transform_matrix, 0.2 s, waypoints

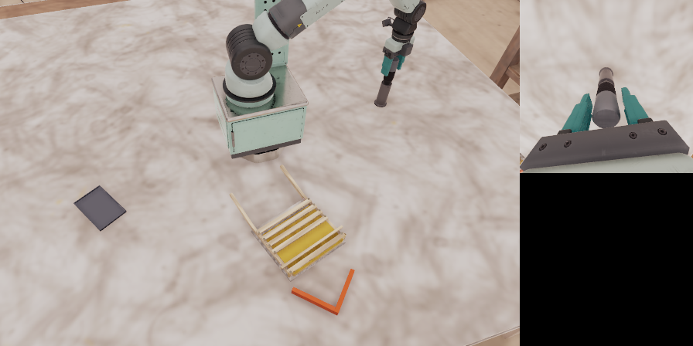R -60 520 165, 1 1 -100, -28 96 0, 54. Camera 901 -280 1010, -59 19 -78, 30 95 0
matrix: -0.960 -0.279 0.006 -0.060 -0.279 0.960 0.006 0.520 -0.007 0.004 -1.000 0.165; gripper: 0.054

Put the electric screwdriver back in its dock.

matrix: -0.960 -0.279 0.004 -0.059 -0.279 0.960 0.001 0.520 -0.004 0.000 -1.000 0.166
